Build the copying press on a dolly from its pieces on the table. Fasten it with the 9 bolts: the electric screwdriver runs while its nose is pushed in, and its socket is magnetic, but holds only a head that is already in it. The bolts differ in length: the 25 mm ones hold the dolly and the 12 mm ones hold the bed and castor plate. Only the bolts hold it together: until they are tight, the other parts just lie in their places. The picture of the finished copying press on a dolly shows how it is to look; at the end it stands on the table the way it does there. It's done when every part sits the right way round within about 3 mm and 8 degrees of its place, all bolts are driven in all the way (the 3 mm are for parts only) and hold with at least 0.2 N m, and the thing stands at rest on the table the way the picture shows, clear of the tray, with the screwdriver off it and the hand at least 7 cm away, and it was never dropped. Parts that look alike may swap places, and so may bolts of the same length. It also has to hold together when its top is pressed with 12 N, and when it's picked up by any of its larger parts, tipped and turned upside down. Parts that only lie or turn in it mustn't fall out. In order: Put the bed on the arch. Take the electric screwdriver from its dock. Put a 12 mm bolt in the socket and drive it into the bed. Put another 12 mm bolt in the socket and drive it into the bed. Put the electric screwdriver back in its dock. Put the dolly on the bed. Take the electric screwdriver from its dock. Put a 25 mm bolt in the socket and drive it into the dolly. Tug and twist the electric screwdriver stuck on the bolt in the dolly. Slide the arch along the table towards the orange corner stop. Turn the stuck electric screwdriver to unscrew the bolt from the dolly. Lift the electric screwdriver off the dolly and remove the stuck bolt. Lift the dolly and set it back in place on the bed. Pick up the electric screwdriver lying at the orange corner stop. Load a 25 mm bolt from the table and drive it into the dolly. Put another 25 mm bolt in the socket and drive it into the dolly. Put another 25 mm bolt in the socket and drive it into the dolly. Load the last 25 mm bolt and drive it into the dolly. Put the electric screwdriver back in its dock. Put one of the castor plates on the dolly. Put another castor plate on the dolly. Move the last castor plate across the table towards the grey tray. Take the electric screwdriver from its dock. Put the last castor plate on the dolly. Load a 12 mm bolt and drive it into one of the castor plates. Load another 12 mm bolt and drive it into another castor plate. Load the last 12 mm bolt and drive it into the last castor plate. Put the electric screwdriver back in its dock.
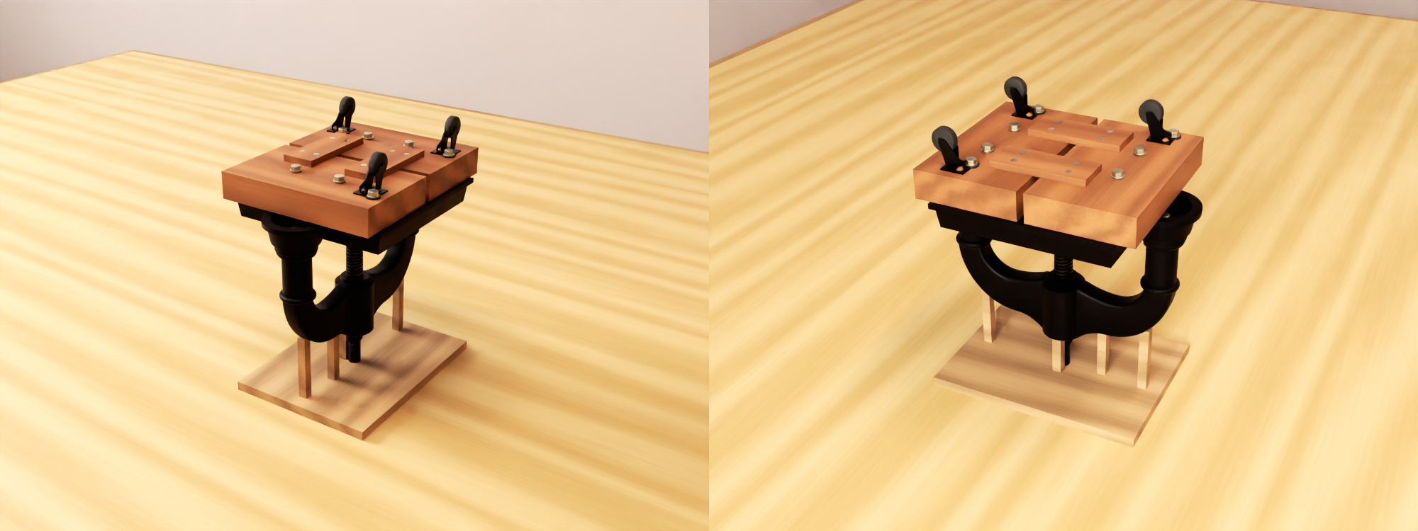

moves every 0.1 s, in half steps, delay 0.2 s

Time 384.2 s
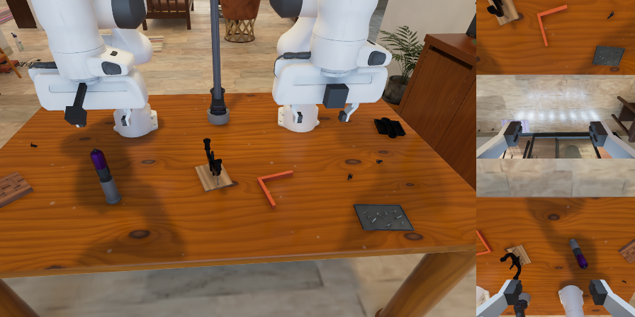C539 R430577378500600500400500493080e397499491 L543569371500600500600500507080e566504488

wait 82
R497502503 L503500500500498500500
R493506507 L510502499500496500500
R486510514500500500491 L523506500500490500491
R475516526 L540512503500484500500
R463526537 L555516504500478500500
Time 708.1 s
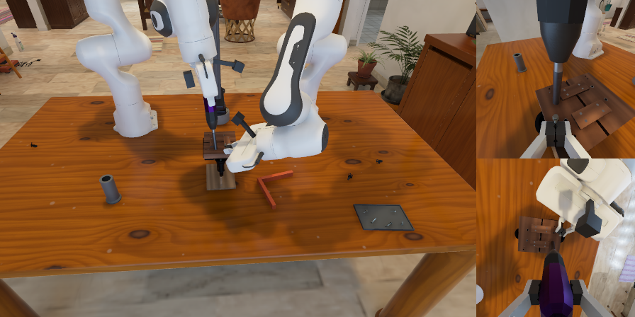C539 R483587424518598490521486403033e397498511 L493623418413538532535501594001e562512474

hold
hold
hold
hold
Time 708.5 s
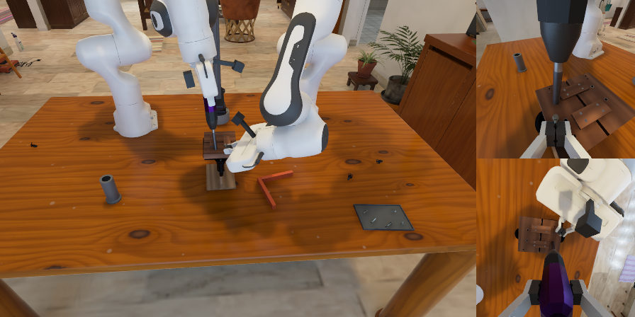C539 R483587424518598490521486403033e397498511 L493623418413538533535501594001e562512474

hold
hold
hold
R496494501496500496500
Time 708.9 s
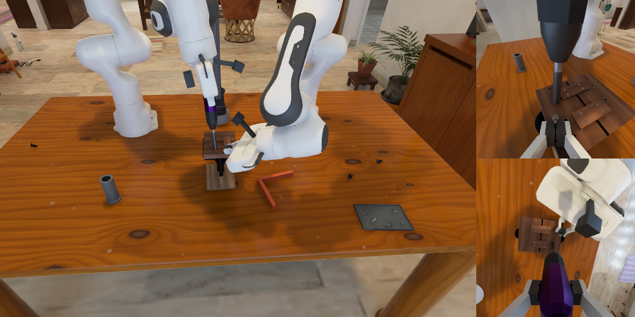C539 R483587424518598490521486403033e397498511 L493623418413538532535501594001e562512474

hold
R496494501496500496500
R494494500499500496500
hold
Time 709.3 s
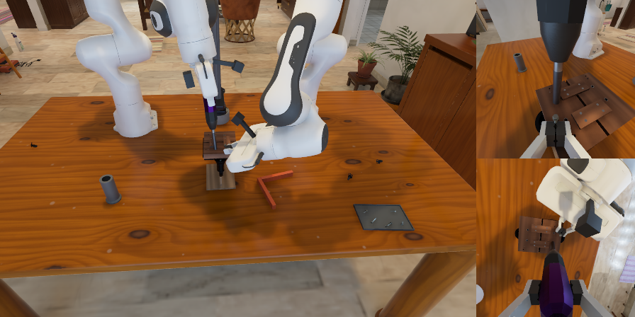C539 R483587424518598490521487403033e397498511 L493623418413538532535501594001e562512474

R494494500499502496500
R494494500
R496494499499500496500
hold
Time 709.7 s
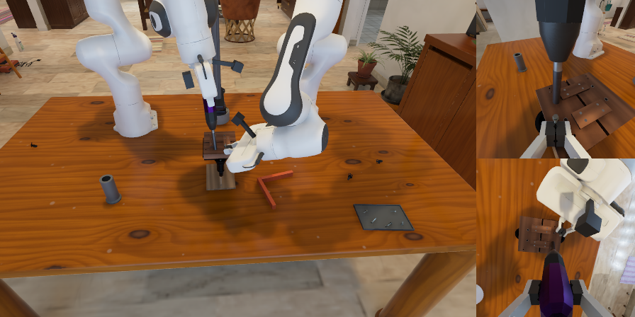C539 R482587424519598491521487403033e397498511 L493623418413538532535501594001e562512474

hold
hold
hold
hold
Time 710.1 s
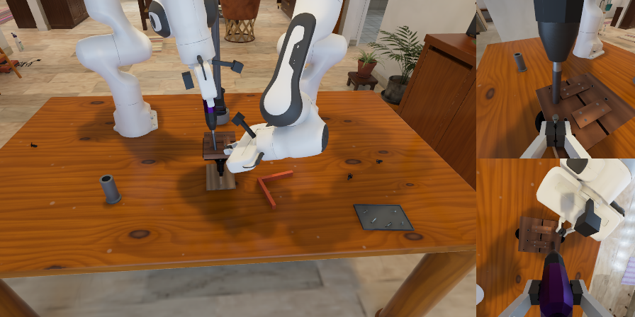C539 R483587423520598492521488403033e397498511 L493623418413538532535501594001e562512474

hold
hold
R496494501
hold
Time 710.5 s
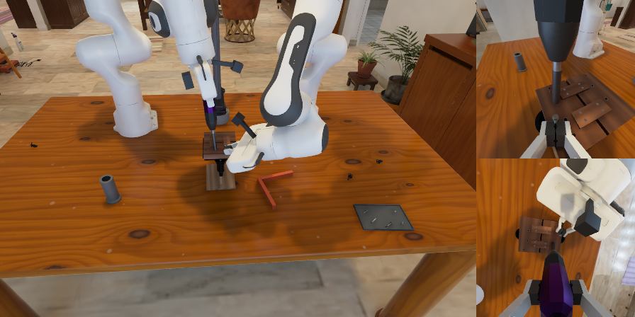C539 R482587423520598492521488403033e397498511 L493623418413538532535501594001e562512474

hold
hold
hold
hold
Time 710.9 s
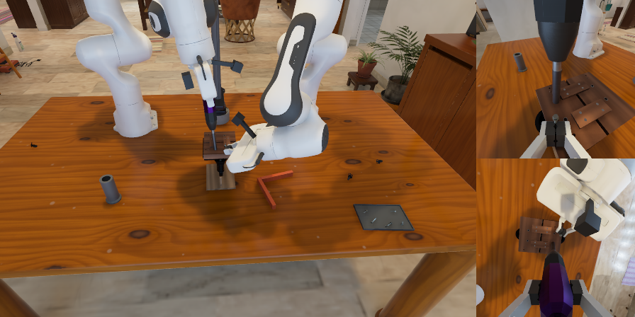C539 R482587423520598492521488403033e397498511 L493623418413538532535501594001e562512474

hold
hold
hold
hold
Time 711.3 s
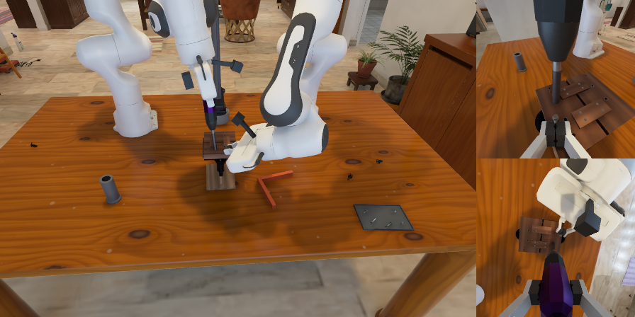C539 R482587423520598493521488403033e397498511 L493623418413538532535501594001e562512474

hold
hold
hold
hold
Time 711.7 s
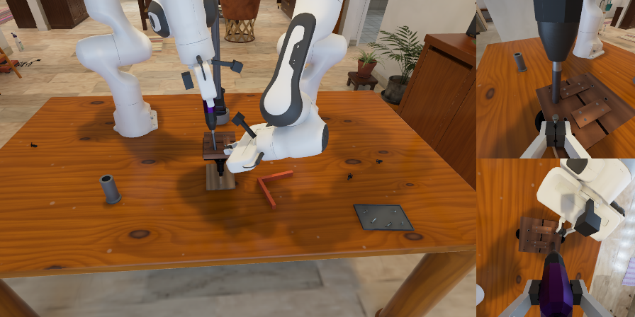C539 R482587423520598493521488403033e397498511 L493623418413538532535501594001e562512474

hold
hold
hold
hold
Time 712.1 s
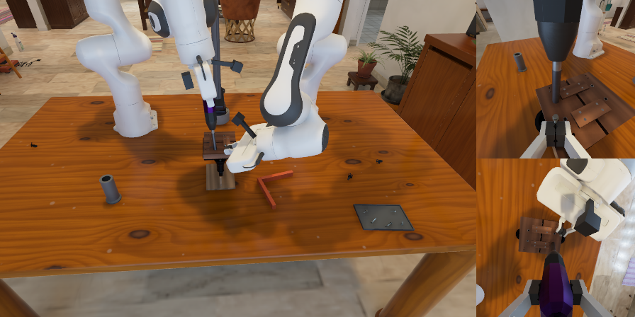C539 R482587423520598493521488403033e397498511 L493623418413538532535501594001e562512474

hold
hold
hold
hold
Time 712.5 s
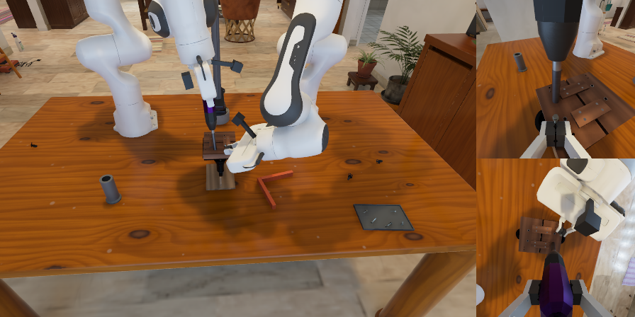C539 R482587423520598493521488403033e397498511 L493623418413538532535501594001e562512474

hold
hold
hold
hold
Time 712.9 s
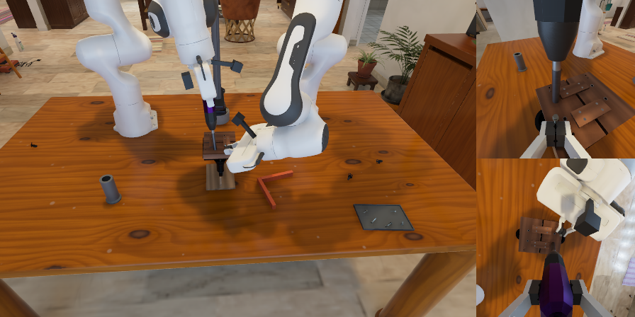C539 R482587423520598493521488403033e397498511 L493623418413538532535501594001e562512474

hold
hold
hold
hold
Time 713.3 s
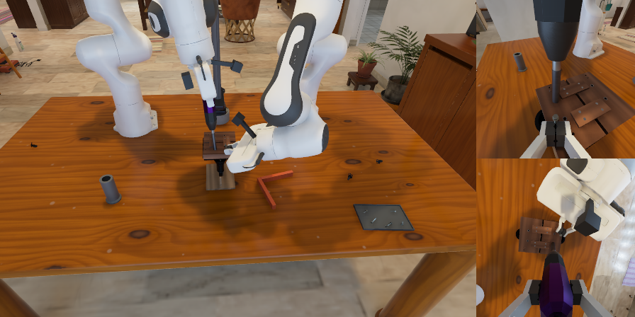C539 R482587423520598493521488403033e397498511 L493623418413538532535501594001e562512474

hold
hold
hold
hold
